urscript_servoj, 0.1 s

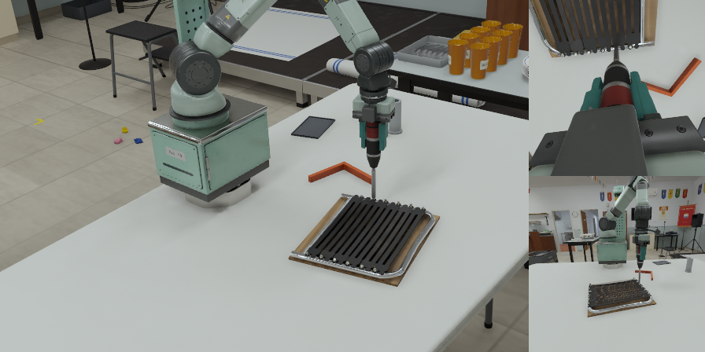R joints -60 44 -44 110 43 44 64, 408 180 187, 0 -1 -100, -96 -29 0, 37. Camera 1361 -1194 1006, -62 63 -47, 74 67 -8
servoj([-1.0388, 0.7721, -0.7599, 1.9124, 0.7556, 0.7731, 1.1202])
rq_move(155)

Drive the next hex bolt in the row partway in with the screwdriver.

servoj([-1.0412, 0.7700, -0.7622, 1.9126, 0.7543, 0.7749, 1.1229])
rq_move(254)
